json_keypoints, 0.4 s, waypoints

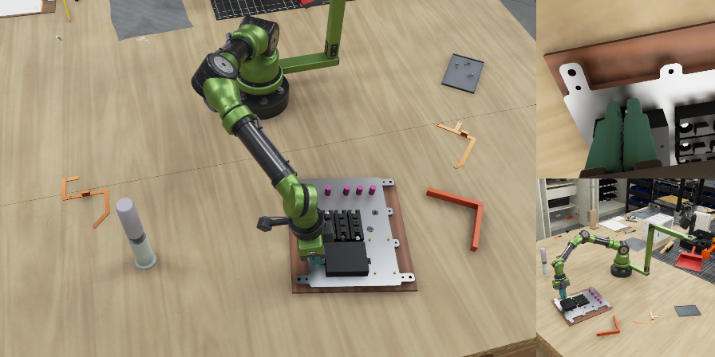R 548 -3 46, 5 21 -98, -98 22 0, 7. Camera 1047 -240 1033, -59 15 -79, 24 97 0
{"arm": {"points": [542.2, -28.4, 163.3, 561.2, -5.7, 46.3, 535.3, 0.2, 46.2]}}

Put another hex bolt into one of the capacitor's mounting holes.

{"arm": {"points": [541.5, -28.1, 161.3, 557.6, -4.8, 44.2, 537.6, -0.2, 44.2]}}
